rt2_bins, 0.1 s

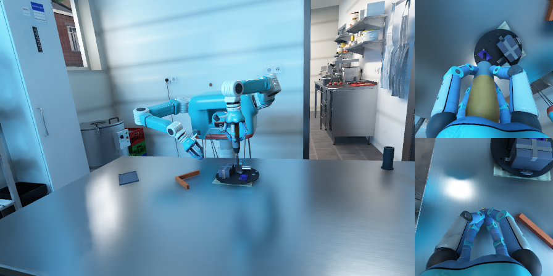R 425 -29 61, 0 66 -75, 75 -50 -44, 0, tips 0 -3 123, 6 0 122, 0 6 123, -8 0 121. L 607 215 213, -2 1 -100, 0 -100 -1, 26, tips 0 22 122, 19 0 122, 0 -18 122, -18 0 122. Base. Camera 1597 447 483, -91 -33 -24, -32 94 -9

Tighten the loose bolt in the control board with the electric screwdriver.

0 128 128 128 128 128 128 255 128 128 128 128 128 128 128 128 128 128 128 128 128 128 124 128 128 128 231 128 128 128 128 128 128 128 128 128 128 128 128 128 128 128
